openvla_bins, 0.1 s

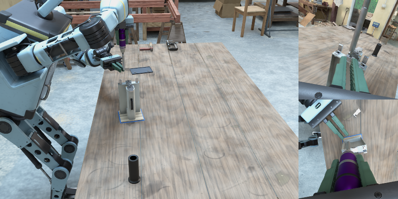R -131 -280 1431, 1 87 50, 98 -12 18, 32. L -147 -157 1532, 60 49 -63, -79 29 -54, 9. Base. Camera 831, -1 -87 -49

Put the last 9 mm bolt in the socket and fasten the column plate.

131 132 124 128 128 128 1 131 132 136 131 113 144 26 128 128 128
